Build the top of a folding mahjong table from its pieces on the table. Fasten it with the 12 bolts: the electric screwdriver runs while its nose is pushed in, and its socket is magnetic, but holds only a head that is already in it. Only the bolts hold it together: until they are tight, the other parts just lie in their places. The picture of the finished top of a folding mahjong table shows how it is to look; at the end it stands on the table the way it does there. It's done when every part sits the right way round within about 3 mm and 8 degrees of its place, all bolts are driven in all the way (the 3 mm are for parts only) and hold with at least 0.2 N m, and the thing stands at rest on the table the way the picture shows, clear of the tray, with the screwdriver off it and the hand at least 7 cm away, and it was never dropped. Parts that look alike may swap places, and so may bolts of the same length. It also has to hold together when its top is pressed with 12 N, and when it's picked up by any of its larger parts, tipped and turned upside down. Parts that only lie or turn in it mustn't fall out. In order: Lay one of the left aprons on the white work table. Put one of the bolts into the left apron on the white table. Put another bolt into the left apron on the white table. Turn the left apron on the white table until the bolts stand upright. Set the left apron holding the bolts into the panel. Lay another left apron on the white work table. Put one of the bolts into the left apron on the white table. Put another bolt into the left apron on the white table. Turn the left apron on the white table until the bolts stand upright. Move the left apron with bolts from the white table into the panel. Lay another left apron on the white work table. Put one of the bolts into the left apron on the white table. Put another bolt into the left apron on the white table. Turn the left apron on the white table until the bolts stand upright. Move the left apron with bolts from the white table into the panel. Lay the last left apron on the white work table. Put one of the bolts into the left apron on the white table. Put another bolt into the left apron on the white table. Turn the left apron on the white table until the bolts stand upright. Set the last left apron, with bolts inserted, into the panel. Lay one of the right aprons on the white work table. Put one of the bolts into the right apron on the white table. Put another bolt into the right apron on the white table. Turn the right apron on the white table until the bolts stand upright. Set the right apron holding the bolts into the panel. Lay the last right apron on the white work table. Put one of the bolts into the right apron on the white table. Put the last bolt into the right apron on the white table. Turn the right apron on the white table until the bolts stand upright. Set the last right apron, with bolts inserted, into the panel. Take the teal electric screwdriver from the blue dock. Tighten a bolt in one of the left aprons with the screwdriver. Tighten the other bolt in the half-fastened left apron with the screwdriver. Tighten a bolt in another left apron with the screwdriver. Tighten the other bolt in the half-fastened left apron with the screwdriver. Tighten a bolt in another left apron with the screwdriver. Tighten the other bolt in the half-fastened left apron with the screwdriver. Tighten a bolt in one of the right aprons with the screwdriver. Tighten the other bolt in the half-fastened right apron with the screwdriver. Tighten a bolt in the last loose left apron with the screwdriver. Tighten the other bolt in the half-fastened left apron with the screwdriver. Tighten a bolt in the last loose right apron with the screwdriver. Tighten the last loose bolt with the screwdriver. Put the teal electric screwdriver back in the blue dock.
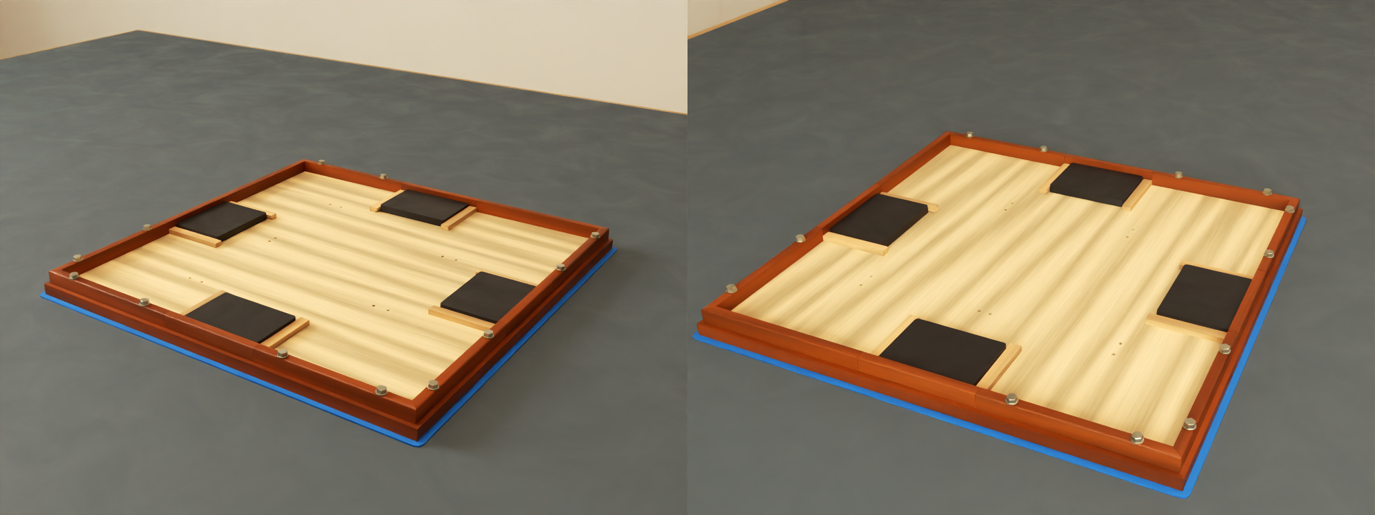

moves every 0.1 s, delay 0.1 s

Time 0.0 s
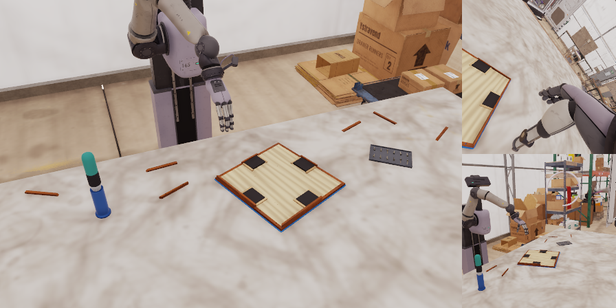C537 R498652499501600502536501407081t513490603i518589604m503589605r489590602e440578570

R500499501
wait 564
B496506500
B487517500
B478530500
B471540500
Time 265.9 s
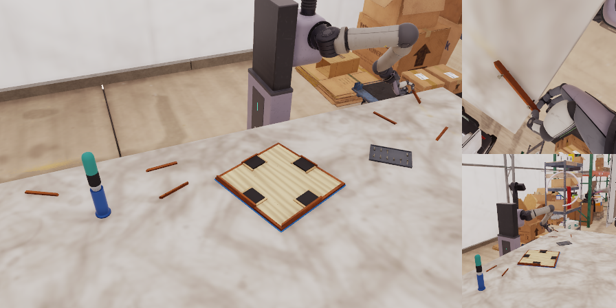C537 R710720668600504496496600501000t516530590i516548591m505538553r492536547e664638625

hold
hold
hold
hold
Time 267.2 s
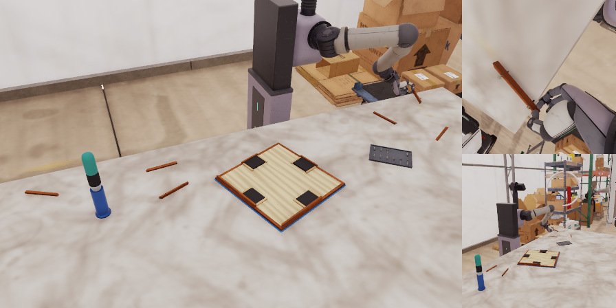C537 R710720668600504496496600501000t516531590i516548591m505538553r492536547e664638625

R499501500
R499503500497500500500
R499504500497500500500
R500504500
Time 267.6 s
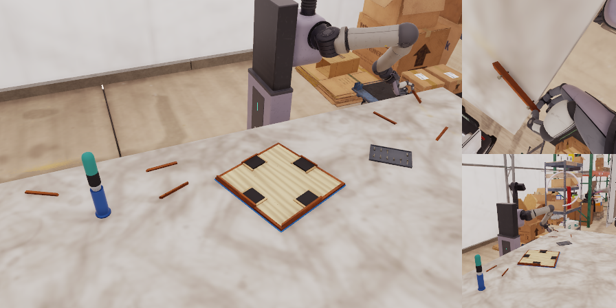C537 R710720668600504496496600498000t516530591i516548591m505538553r492536547e665638626

R500503500
R500502500
hold
R500501500
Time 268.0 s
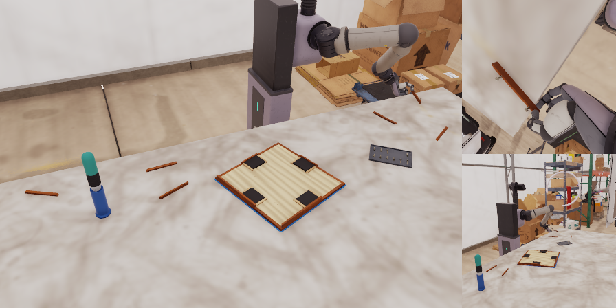C537 R710721669600504496496600497000t516530591i516548591m505538553r492536547e665639627

Rt500506497i501495497
Rt500501500i500499500
Rt500499500i500501500
Rt500498500i500502500
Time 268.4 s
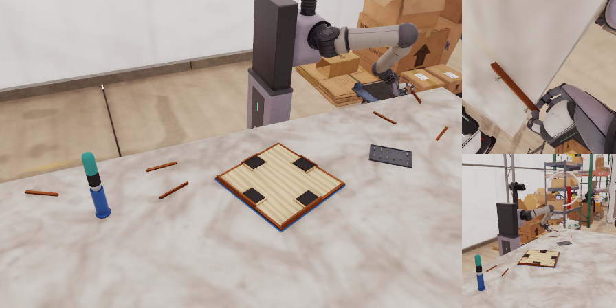C537 R710722669600504496496600497000t515530591i516548591m505538553r492536547e665639627

hold
hold
Rt500494500i499508501m500500501r500500501
Ri498509501m500499505r500499504
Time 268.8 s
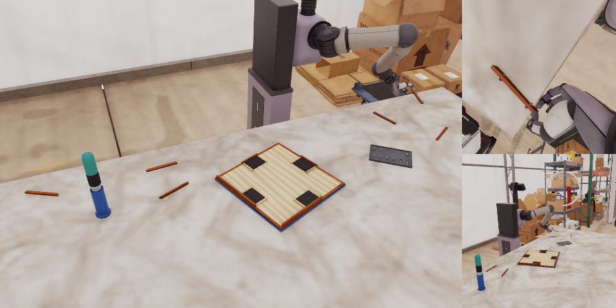C537 R710722669600504496496600497004t515527591i516550591m505538553r492536547e665639627

Rt499496500i498509501r500498505
Ri498506501m500500505r500498505
Rm500500505r500499504
Rr500500503
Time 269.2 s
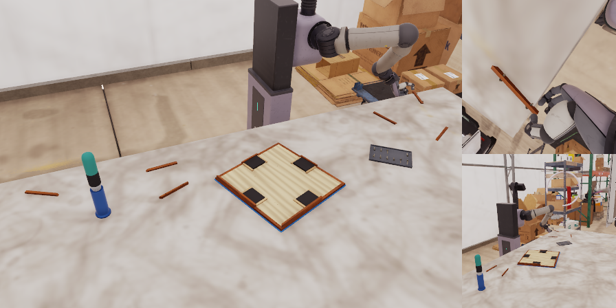C537 R710722668600504496496600497012t515523591i514559592m505537559r492534553e665639627

Rm500500503
Ri500499500
hold
Ri500498500
R499499500
Ri500498500
Ri500497500
Ri500497499
hold
Ri500498499
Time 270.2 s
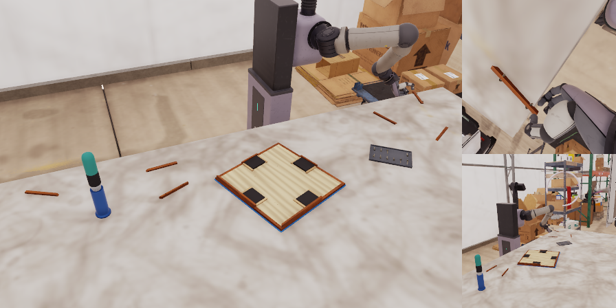C537 R710722668600504496496600497011t515523591i514556592m505537562r492534555e665639627

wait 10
Ri500498500
hold
Ri500498499
hold
hold
hold
hold
hold
hold
Ri500499500
Ri500500501
hold
hold
hold
hold
R497499500i500501500
R494499501
R487499501
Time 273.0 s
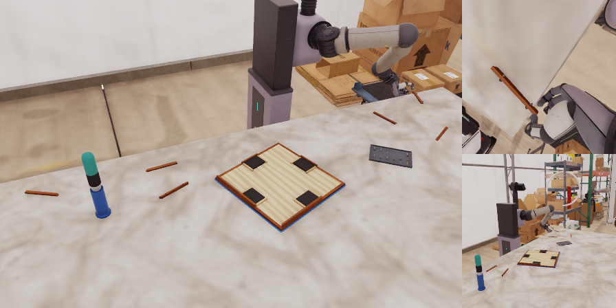C537 R709722668600504495496600497011t514523591i514556592m505537562r492534555e665639627

R483497501500500501500
R482493501501499507500e494493489
R487488501502499514500
R493481500503498525500
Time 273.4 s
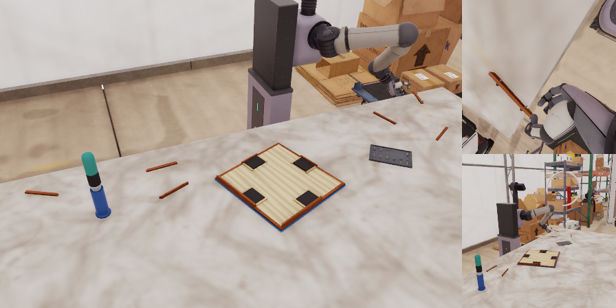C537 R704721668600508496492600497011t514523591i514556592m505537562r492534555e665638626

R498476500503498533500e475462478
R504477500503499538500e478468483
R509481501503500539500e486481491
R513484502503500540500
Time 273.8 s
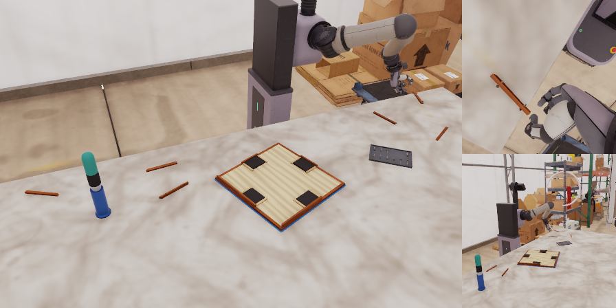C537 R703715668589545498455589499011t514523591i514556592m505537562r492534555e658627619

R514487503503500541500
R514488502502500542500e515517513
R513491499502500542500
R511497488502500542500
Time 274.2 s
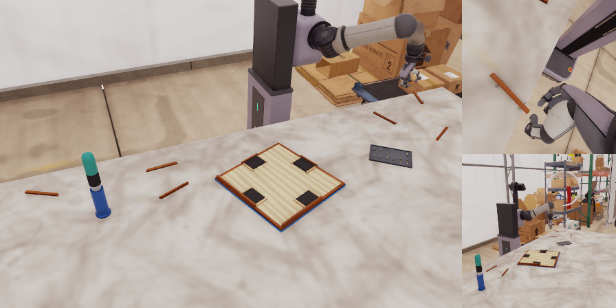C537 R707712668558582498418558500011t514523591i514556592m505537562r492534555e659628620

R508502478502500540500
R506505473502500534500
R505505474501500528500
R504504481501500520500
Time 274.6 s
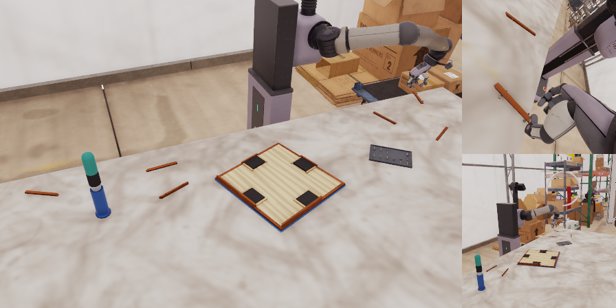C537 R709713661515599500401515501011t514523591i514556592m505537562r492534555e666638629

R502503487500500513500
hold
R499500497499500502500
hold
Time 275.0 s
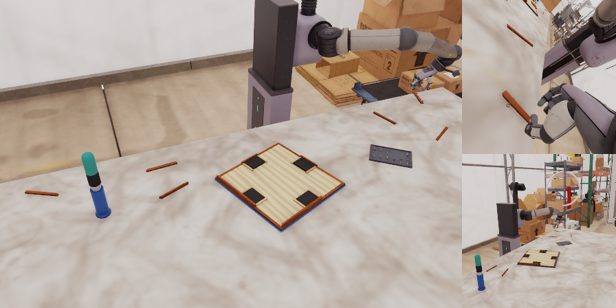C537 R710714657500600501400500500011t514523591i514556592m505537562r492534555e669646635

hold
R500499500500500500500
hold
hold
R499499501
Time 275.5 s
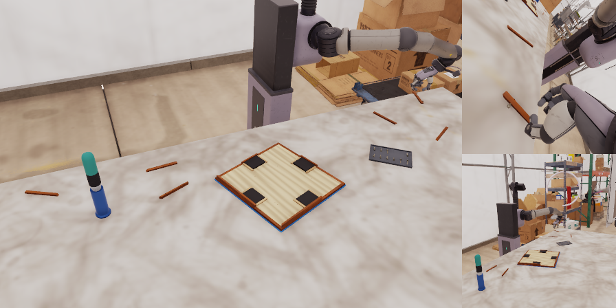C537 R710714657499600501400499500011t514523591i514556592m505537562r492534555e669646635

R499500502
R499501507
R499503514500499500500
R498505526500498500500
R498508534500497500500
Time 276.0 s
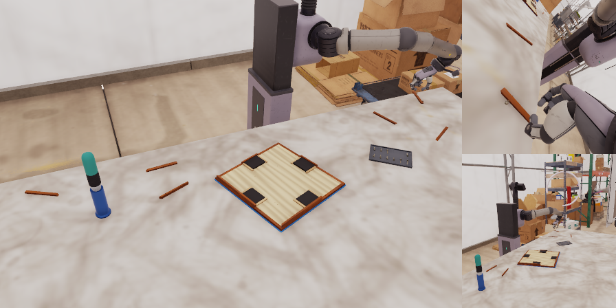C537 R710716661499600501400499499011t514523591i514556592m505537562r492534555e669647638

R498508536500497500500
R498508532
R498506524500498500500
R499504516
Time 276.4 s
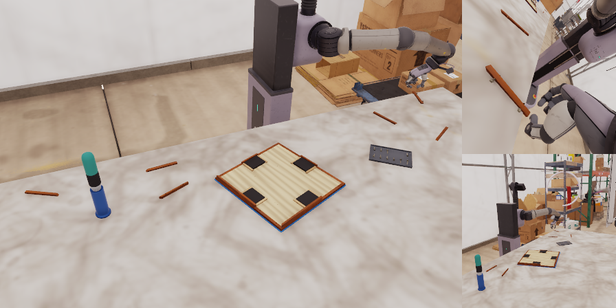C537 R709719672499600501400499496011t514523591i514556592m505537562r492534555e670650646

hold
hold
hold
hold
hold
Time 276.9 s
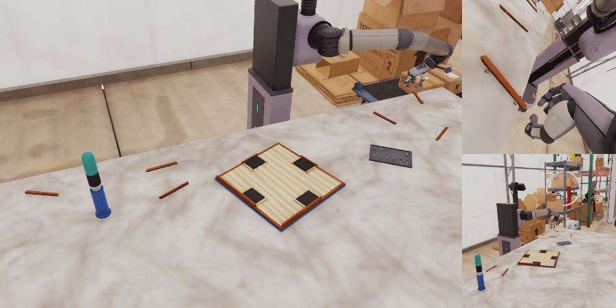C537 R709719674499600501400499496011t514523591i514556592m505537562r492534555e670651648

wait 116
R498497500500502499500
R498494500500505499500
R499493497500514500500
R499495495500525500500
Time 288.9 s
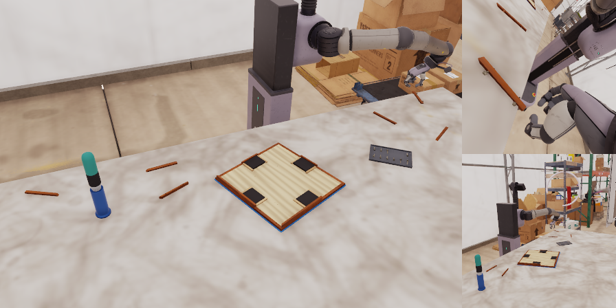C537 R709718673500600501400500502011t514523591i514556592m505537562r492534555e670649646

R500498493500535500500
R499499491500541500500
R499498490500544500500
R499498490500545500500e489492455
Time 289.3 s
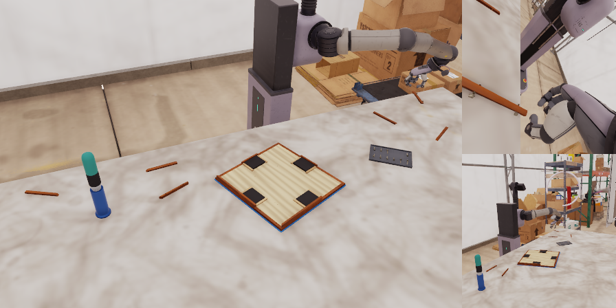C537 R710718670500600500411500546011t514523591i514556592m505537562r492534555e669647635

R500498491500544500500
R500499491501544500500
R499499491501544500500
R499498491501545500500
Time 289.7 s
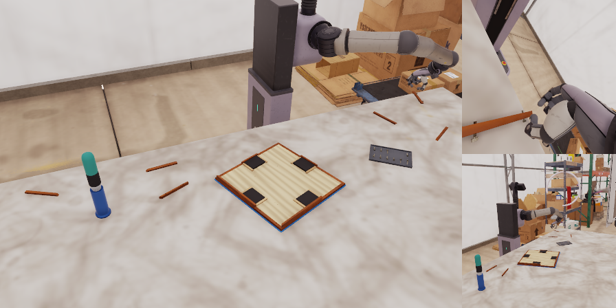C537 R710718667499600500441499581011t514523591i514556592m505537562r492534555e665645624

R499498490500545500500
R500499490500545500500
R500499491500544500500
R500499491500544500500
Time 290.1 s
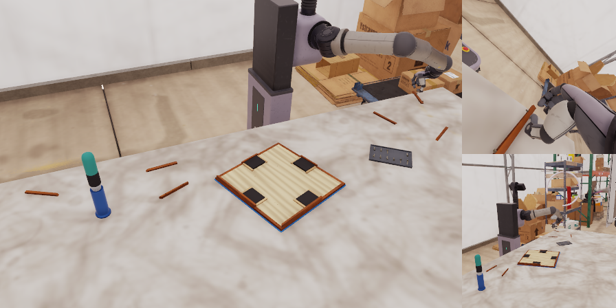C537 R710717663499600500491500600011t514523591i514556592m505537562r492534555e658641610

R499499491500544500500
R499499492500545500500
R499499492500545500500
R500499492500544500500
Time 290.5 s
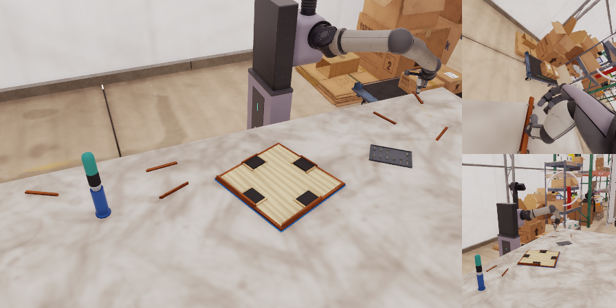C537 R710718660498600500549501587011t514523591i514556592m505537562r492534555e650632604

R500499490500544499500
R501499490500545499500
R501499489500545499500
R501498489500544499500
